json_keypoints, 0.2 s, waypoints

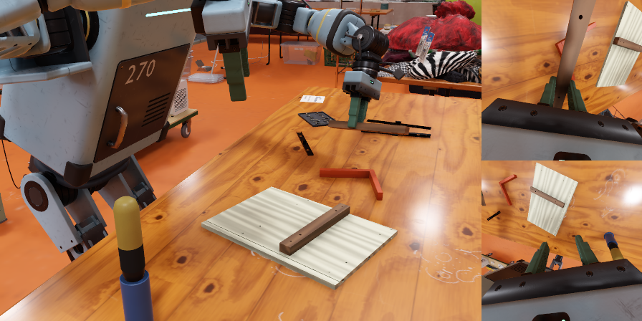R 419 -251 339, -3 33 -94, 31 -90 -32, 51. L 478 317 119, -2 -42 -91, -34 -85 40, 23. Base. Camera 681 -824 471, -39 84 -37, 91 41 -2
{"right": {"points": [422.6, -290.5, 452.0, 408.3, -219.2, 350.1, 430.3, -283.1, 327.2]}, "left": {"points": [480.6, 366.4, 227.7, 470.5, 298.4, 127.1, 484.9, 334.7, 110.1]}, "base": [0.0, 0.0, 0.000]}

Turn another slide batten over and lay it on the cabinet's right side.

{"right": {"points": [423.3, -288.0, 458.0, 414.7, -209.1, 361.2, 425.7, -274.1, 333.6]}, "left": {"points": [468.5, 332.5, 233.9, 463.1, 254.6, 142.2, 468.8, 270.2, 130.8]}}
